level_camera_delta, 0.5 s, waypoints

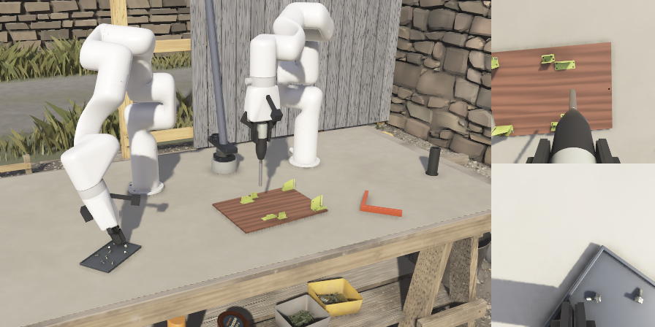R -359 733 1322, 34 94 7, 20 0 -98, 2. L 51 484 1509, 0 100 0, -90 0 -43, 34. Camera 765, 0 36 93, 100 -1 0

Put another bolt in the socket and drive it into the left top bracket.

R515465501506511499498 L500499500500500500486
